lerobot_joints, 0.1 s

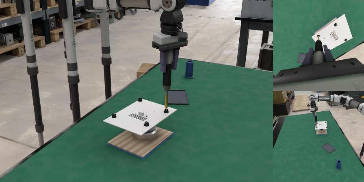R joints 70 100 -90 61 -80 98 21, 731 -408 270, -5 3 -100, -50 -87 0, 34. Torso joints 677. Base. Camera 1157 -1436 670, -43 81 -40, 88 47 -1
{"j1.pos": 70.2, "j2.pos": 99.8, "j3.pos": -90.0, "j4.pos": 60.6, "j5.pos": -80.5, "j6.pos": 97.7, "j7.pos": 21.0, "grip.pos": 31, "t1.pos": 676.7, "forward.pos": 0.0, "left.pos": 0.0, "turn_left.pos": 0.0}

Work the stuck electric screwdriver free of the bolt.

{"j1.pos": 70.3, "j2.pos": 99.9, "j3.pos": -89.9, "j4.pos": 60.7, "j5.pos": -80.4, "j6.pos": 97.8, "j7.pos": 21.1, "grip.pos": 0, "t1.pos": 676.8, "forward.pos": -0.1, "left.pos": 0.0, "turn_left.pos": 0.0}
